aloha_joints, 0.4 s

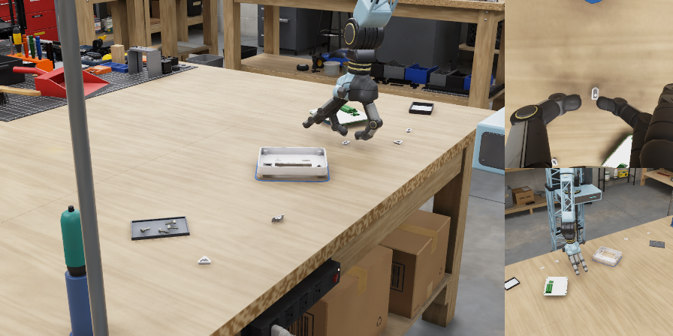R joints 24 49 0 102 9 29 -33, 682 -250 25, 4 6 -100, 100 3 5, 23, tips 0 -24 158, 30 125 157, 0 23 160, -30 125 157. Torso joints 505. Camera -187 1253 602, 59 -72 -36, -78 -63 -1
[0.421, 0.851, 0.008, 1.781, 0.151, 0.498, -0.579, 0.15, 0.000, -0.024, 0.158, 0.030, 0.125, 0.157, 0.000, 0.023, 0.160, -0.030, 0.125, 0.157, 0.505]

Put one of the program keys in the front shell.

[0.517, 0.871, 0.093, 1.739, 0.189, 0.532, -0.653, 0.08, 0.000, -0.019, 0.157, 0.030, 0.124, 0.158, 0.000, 0.014, 0.160, -0.030, 0.124, 0.158, 0.505]
